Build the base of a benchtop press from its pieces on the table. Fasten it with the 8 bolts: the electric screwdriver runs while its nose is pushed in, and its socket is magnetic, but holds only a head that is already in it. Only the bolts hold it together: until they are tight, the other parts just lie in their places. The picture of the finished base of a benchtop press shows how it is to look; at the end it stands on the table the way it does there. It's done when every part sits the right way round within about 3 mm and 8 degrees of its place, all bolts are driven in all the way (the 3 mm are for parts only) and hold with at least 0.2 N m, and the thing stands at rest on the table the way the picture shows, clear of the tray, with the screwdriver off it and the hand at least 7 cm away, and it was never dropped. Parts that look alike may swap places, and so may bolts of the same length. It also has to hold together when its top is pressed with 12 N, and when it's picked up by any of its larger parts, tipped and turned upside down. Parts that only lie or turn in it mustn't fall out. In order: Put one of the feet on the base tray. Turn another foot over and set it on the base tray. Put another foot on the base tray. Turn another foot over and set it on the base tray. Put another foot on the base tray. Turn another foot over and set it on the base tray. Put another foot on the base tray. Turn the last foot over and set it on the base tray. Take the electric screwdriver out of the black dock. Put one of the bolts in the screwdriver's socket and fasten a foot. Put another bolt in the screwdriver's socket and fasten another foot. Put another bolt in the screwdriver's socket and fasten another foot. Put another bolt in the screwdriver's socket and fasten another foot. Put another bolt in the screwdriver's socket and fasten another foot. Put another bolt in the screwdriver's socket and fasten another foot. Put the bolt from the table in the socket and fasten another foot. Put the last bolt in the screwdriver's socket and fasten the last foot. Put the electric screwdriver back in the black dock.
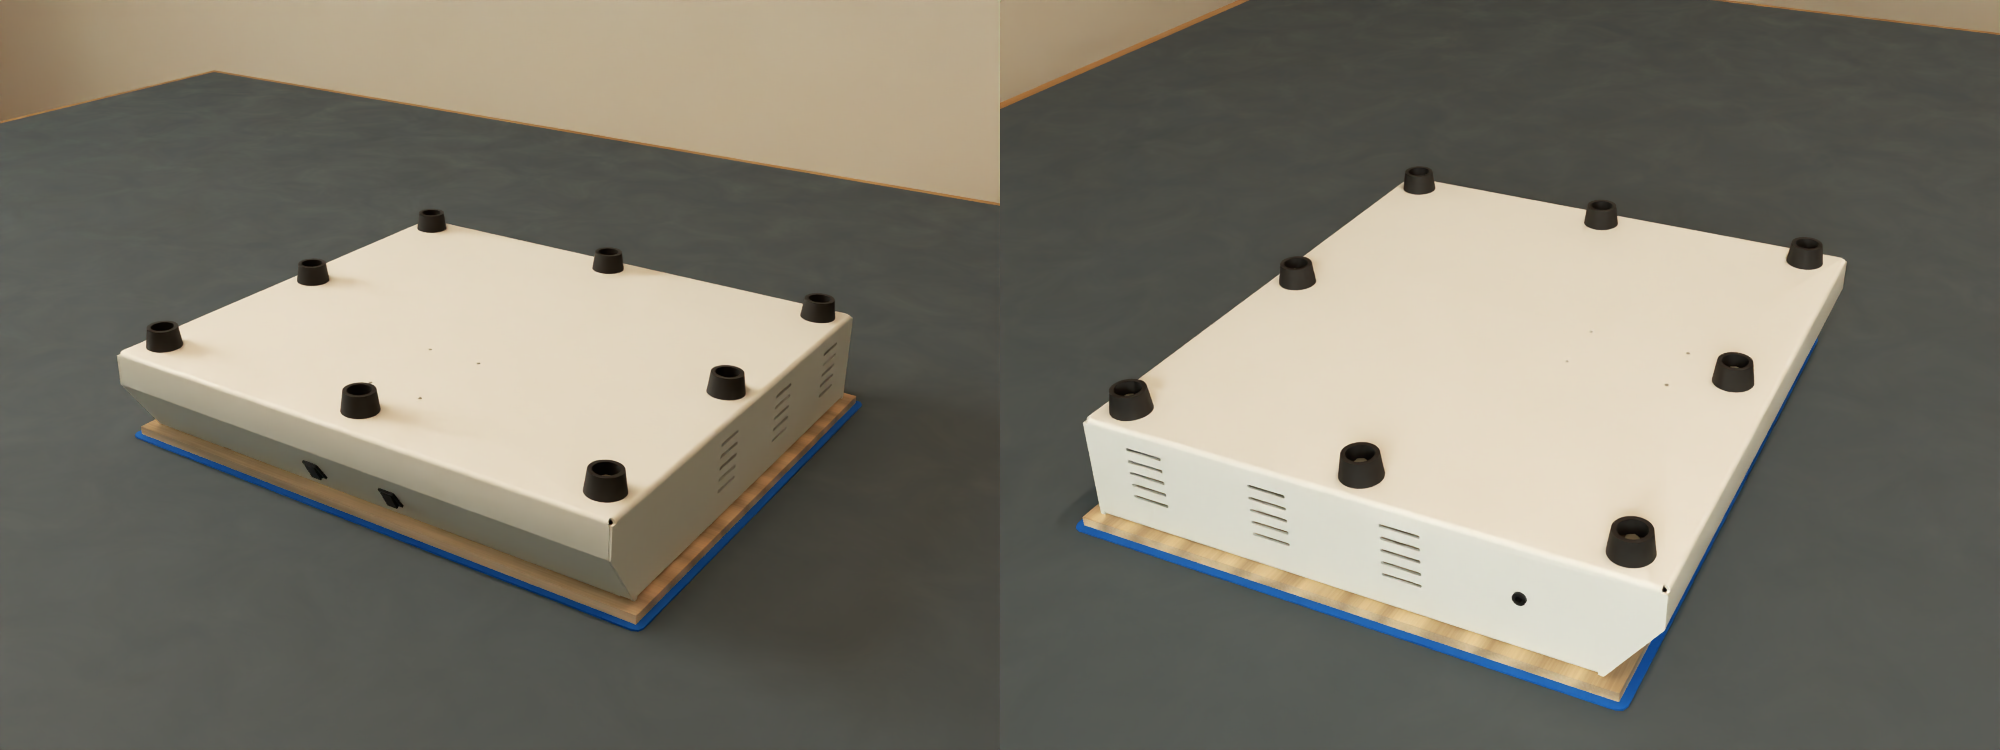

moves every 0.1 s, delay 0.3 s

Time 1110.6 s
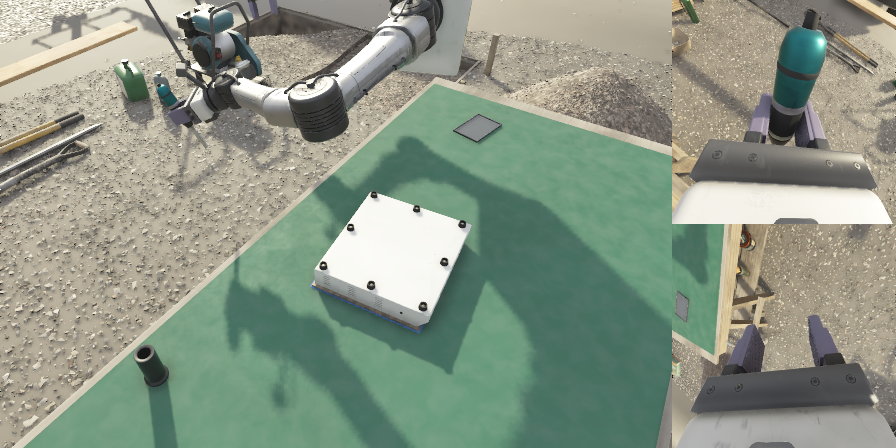C544 R442646638518583447404527511056e503622703 L396659505409541503503500600031e492619448

L497501444499489503500
L499501445499489502500
L502501445500489502500
L504501445500489503500
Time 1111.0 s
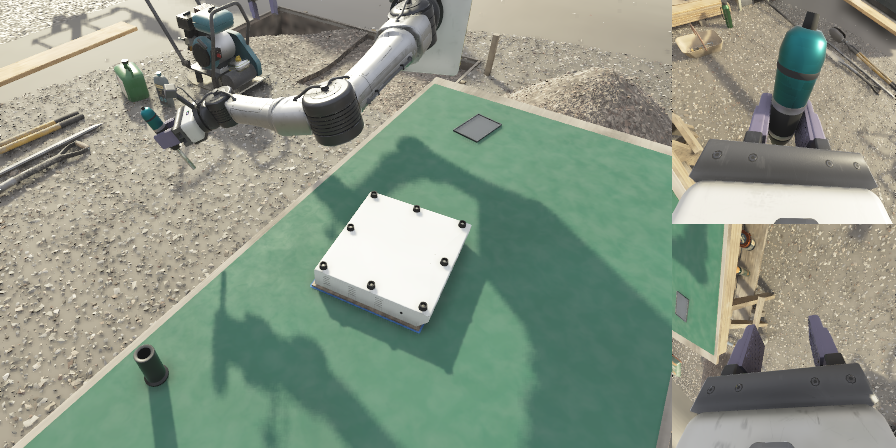C544 R442646638518583447404527511056e503622703 L393660481408538486485499599031e499618443

L507501444499489502500
L508500445499489502500
L510501445499489502500
L512501446499489502500
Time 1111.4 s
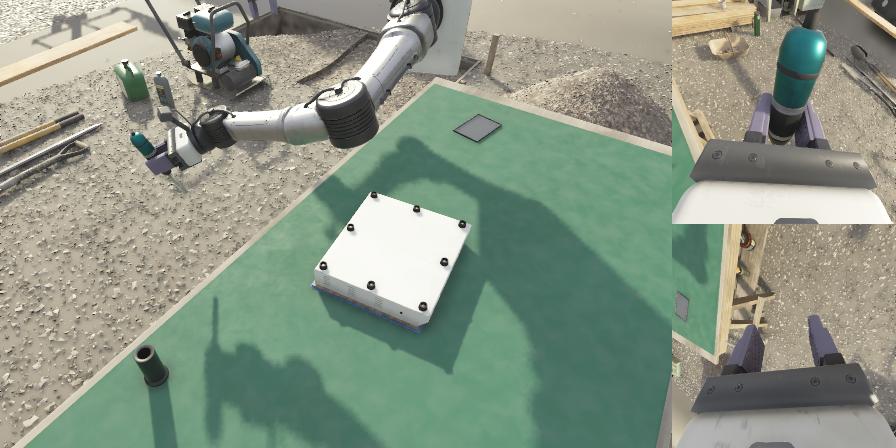C544 R442646638518583447404527511056e503622703 L395660456411534471469499595031e506617439

L514501446499489502500
L515501447499489502500
L516502447499489502500
L516501450499490502500
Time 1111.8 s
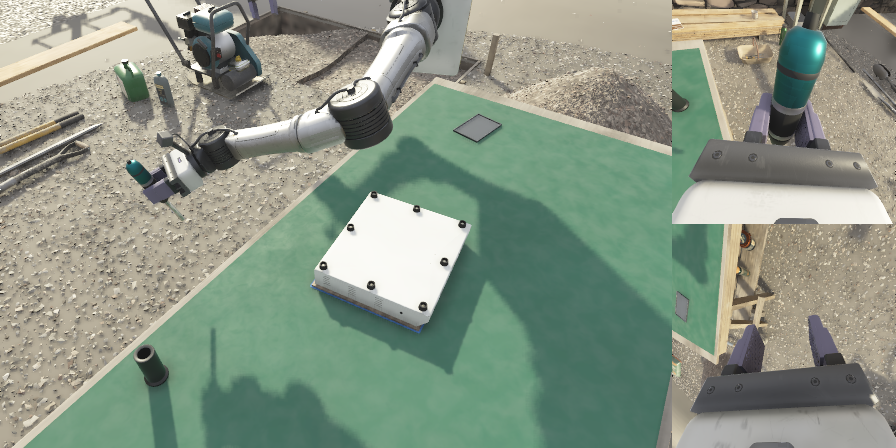C544 R442646638518583447404527511056e503622703 L400661432416532456454499589031e512615437

L514501456499492501500
L512501464499493501500
L509500473499494501500
L506500482499496501500
